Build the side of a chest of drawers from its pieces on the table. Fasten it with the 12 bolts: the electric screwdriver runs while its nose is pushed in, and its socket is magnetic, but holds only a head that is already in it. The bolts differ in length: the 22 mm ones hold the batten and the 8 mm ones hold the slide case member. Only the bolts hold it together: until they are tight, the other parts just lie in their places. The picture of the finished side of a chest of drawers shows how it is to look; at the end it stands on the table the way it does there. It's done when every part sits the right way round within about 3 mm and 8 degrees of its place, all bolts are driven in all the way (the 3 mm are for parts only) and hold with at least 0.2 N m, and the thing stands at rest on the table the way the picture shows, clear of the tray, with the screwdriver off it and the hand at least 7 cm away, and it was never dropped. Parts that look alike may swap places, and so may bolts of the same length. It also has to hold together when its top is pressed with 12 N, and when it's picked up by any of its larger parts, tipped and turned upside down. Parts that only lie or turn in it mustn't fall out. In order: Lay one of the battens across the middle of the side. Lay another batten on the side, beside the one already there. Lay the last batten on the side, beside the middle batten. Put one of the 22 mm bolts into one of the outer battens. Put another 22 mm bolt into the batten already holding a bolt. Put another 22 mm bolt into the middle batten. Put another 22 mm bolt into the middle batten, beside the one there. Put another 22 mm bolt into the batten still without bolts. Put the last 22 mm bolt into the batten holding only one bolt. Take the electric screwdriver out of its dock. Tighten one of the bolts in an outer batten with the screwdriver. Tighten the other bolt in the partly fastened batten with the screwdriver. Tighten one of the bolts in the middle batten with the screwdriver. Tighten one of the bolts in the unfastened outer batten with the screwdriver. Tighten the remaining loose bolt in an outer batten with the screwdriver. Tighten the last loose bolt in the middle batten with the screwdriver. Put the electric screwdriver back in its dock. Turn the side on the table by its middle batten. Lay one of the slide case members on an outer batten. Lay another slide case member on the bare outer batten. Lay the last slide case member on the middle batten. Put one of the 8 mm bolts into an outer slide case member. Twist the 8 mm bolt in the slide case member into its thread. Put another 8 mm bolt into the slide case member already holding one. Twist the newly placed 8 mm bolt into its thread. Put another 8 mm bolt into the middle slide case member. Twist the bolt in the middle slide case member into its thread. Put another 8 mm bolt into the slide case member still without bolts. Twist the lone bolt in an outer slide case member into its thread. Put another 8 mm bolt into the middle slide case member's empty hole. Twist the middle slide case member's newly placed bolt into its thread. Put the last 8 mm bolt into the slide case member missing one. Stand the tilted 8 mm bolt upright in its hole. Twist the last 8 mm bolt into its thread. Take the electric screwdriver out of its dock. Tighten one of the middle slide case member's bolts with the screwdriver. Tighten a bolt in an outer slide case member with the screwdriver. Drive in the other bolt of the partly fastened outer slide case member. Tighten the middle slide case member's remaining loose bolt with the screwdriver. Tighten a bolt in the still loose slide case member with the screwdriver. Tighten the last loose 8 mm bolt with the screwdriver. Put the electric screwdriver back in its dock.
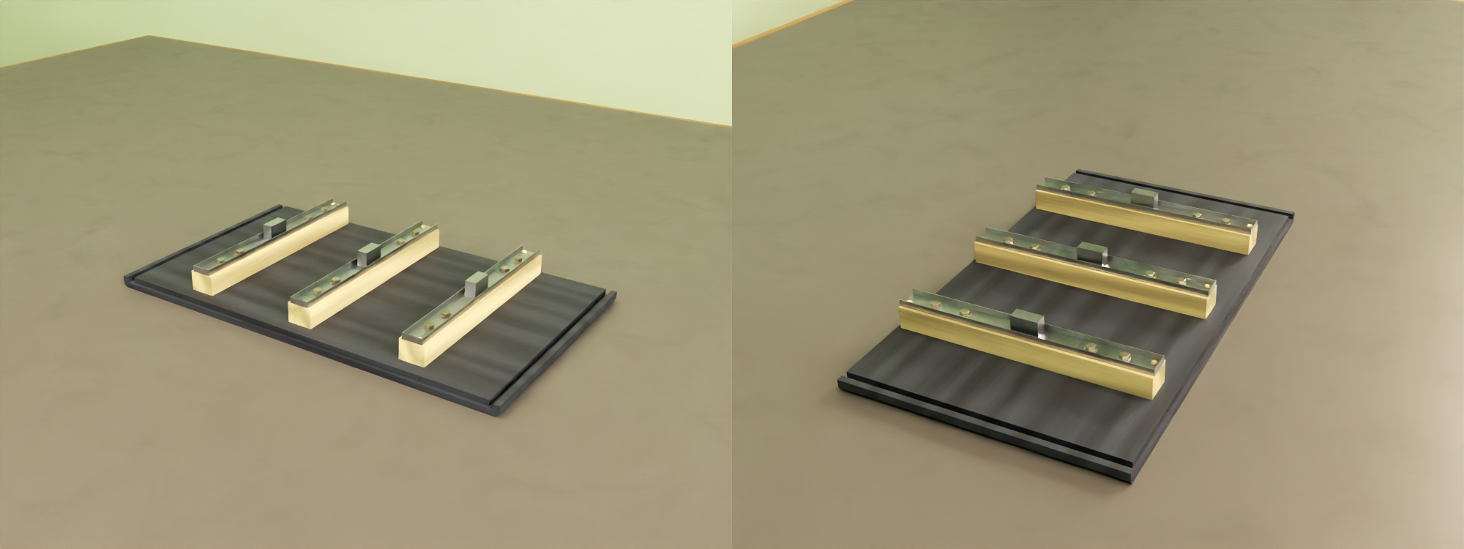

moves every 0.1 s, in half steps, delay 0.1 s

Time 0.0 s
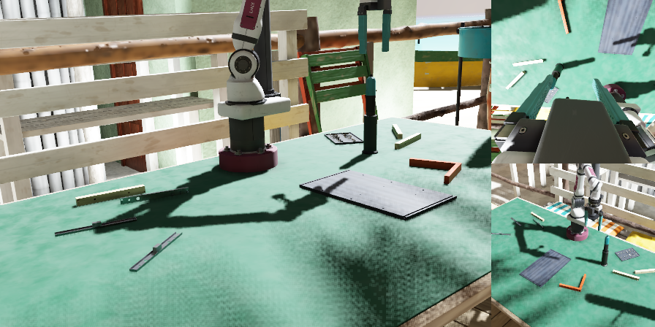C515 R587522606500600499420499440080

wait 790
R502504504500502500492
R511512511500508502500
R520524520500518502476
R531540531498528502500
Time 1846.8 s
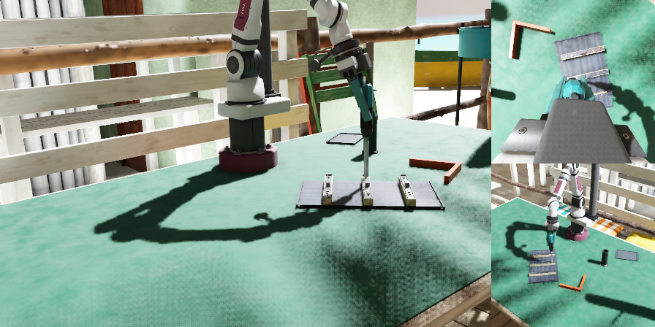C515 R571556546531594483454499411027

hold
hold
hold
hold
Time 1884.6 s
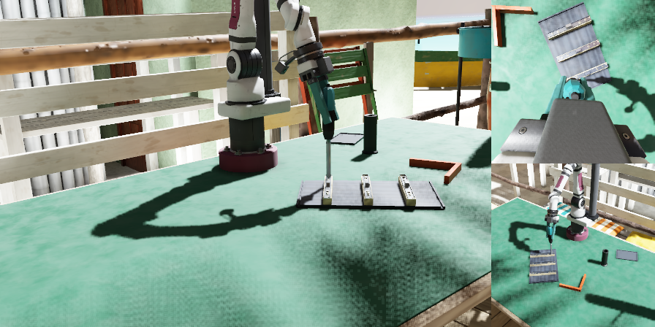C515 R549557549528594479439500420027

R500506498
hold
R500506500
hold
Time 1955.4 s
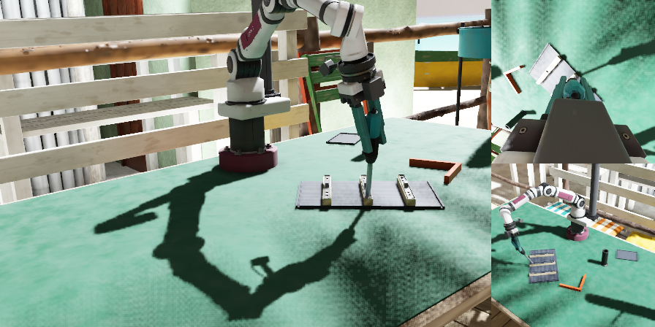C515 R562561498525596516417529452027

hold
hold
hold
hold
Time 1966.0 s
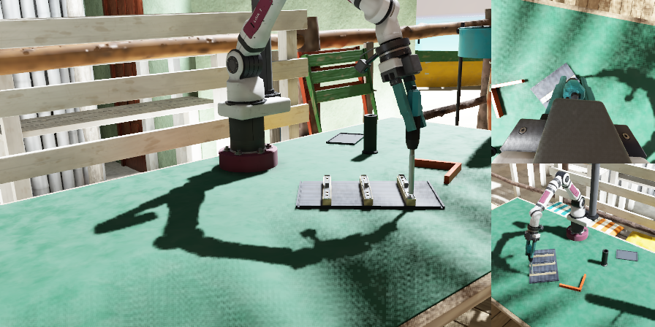C515 R587556510524593472424500435027

R500508500
hold
hold
hold
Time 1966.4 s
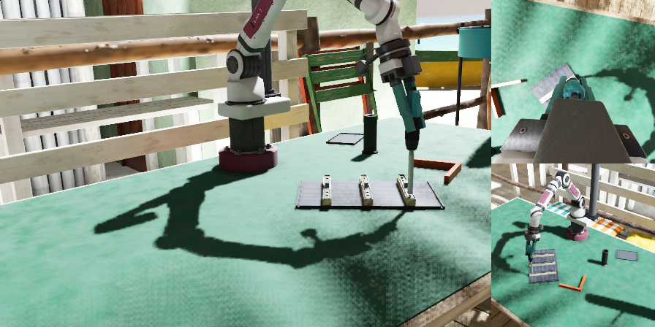C515 R586556510523593472424499435027

hold
hold
hold
hold
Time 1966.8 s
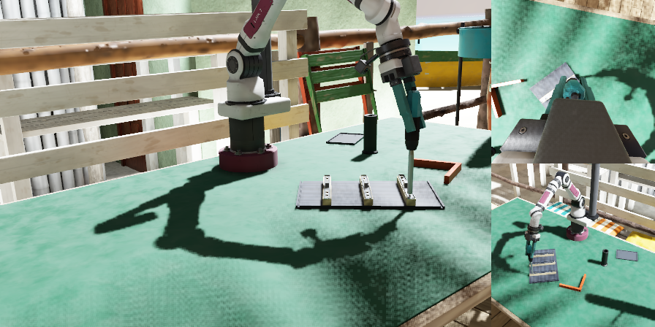C515 R586556510522593472424499435027

hold
hold
hold
hold
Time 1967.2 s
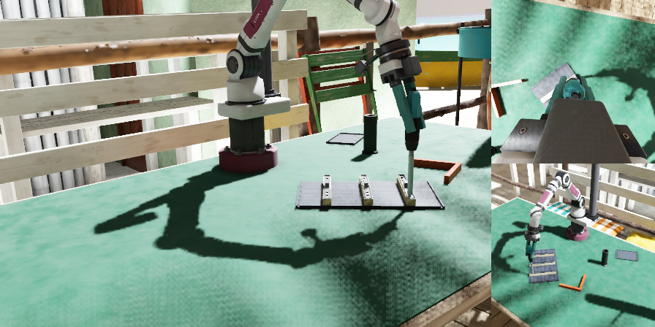C515 R587557510523593473424500435027

hold
hold
hold
hold
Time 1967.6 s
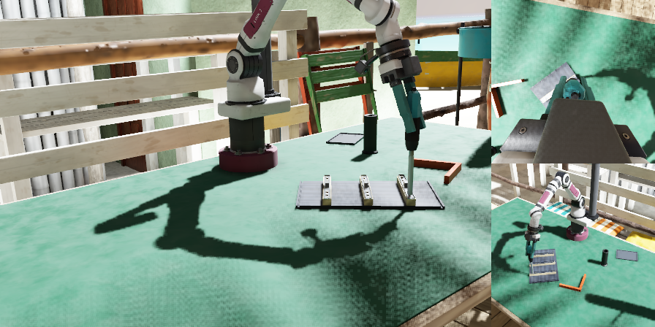C515 R587556510523594473424500435027

hold
hold
R502504502
hold
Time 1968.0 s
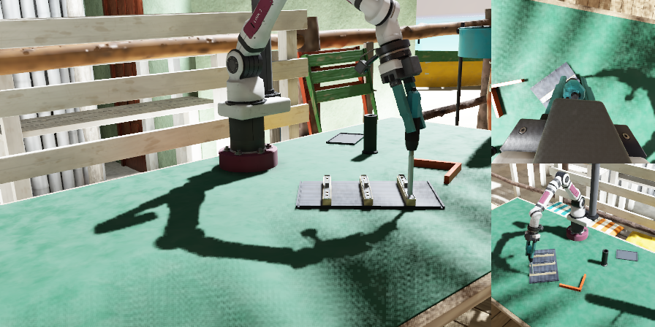C515 R587556510523594473424500435027

hold
hold
hold
hold
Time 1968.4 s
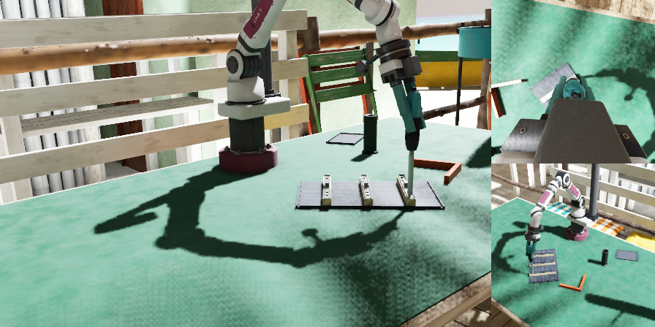C515 R587557511523593473424499435027

hold
hold
hold
hold
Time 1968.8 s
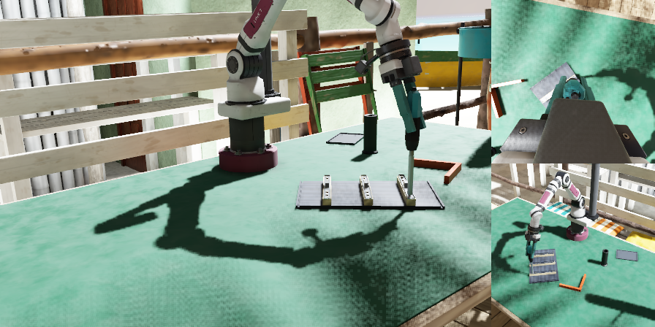C515 R587557511523593473424499435027

hold
hold
hold
hold
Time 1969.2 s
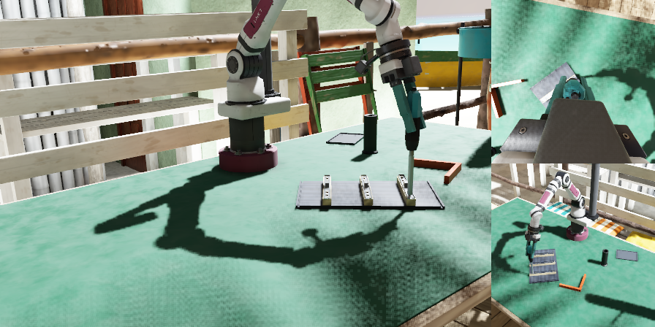C515 R587557511523593473424499435027

hold
hold
hold
hold
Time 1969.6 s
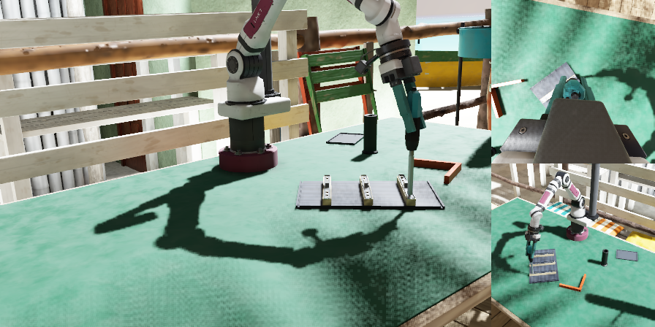C515 R587557511523593473424499435027

hold
hold
R500506502
R500508502
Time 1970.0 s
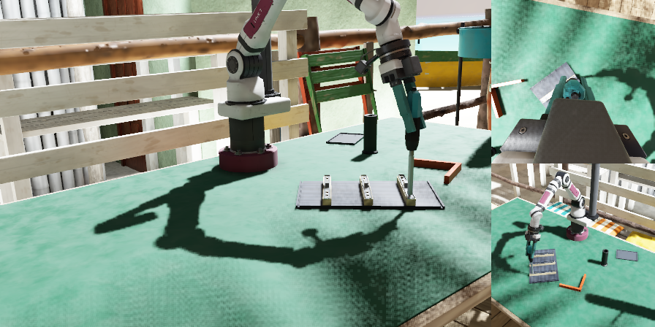C515 R587557511523593473424499435027

hold
R500510500
hold
R500508500500500500500
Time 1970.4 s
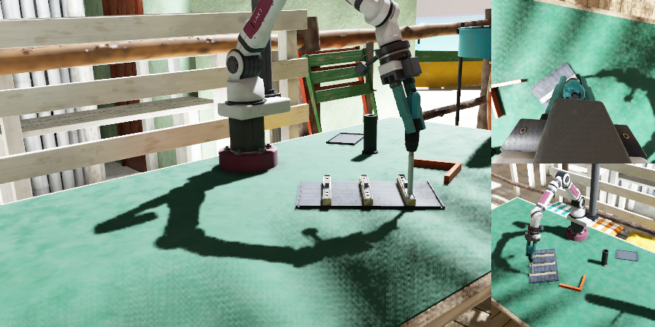C515 R587557511523593472424499435027

hold
R500508500
hold
R502508500
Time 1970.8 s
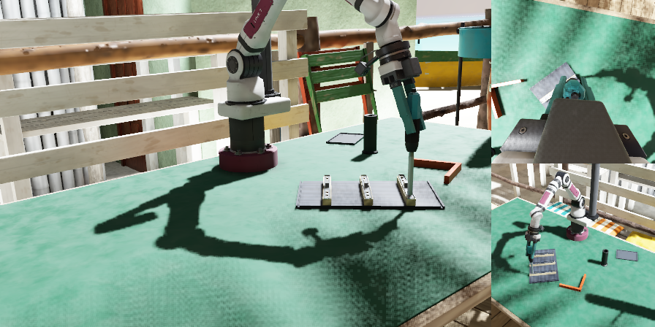C515 R587557511523593472424499435027

hold
hold
R500508500
hold
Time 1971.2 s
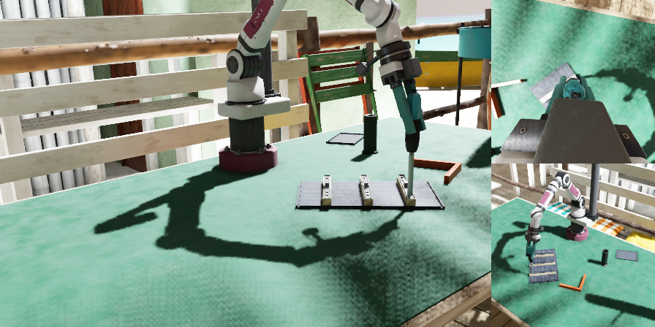C515 R587557511522593472424499435027

R500508498
hold
hold
hold
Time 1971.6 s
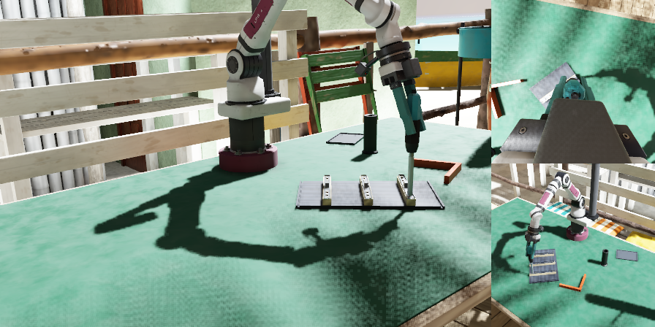C515 R587558511523593473424499435027

hold
hold
R500506500
hold
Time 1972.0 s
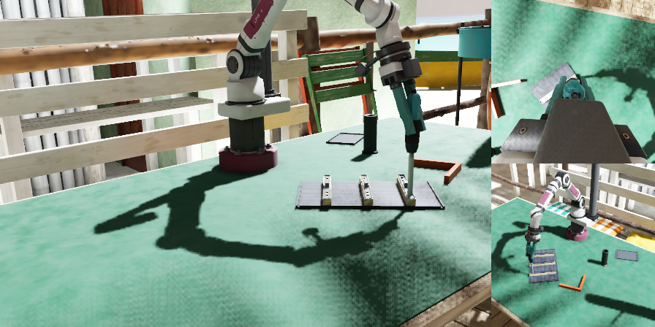C515 R587558511523593473424499435027

hold
hold
hold
hold
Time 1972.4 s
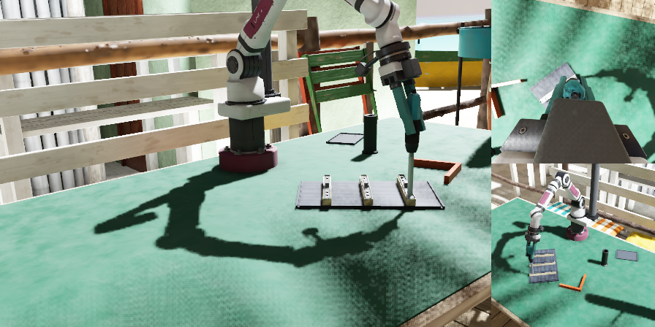C515 R587558511523593473424499435027

hold
hold
hold
hold
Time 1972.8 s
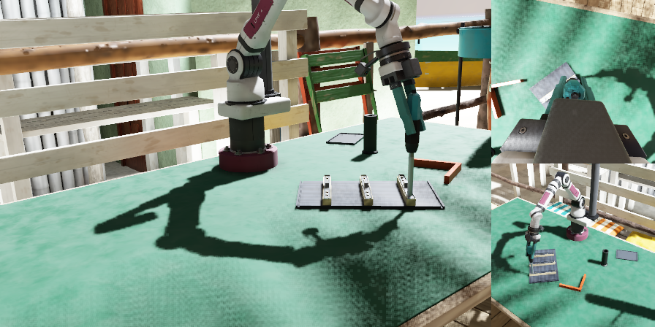C515 R587558511523593473424499435027

hold
hold
hold
hold
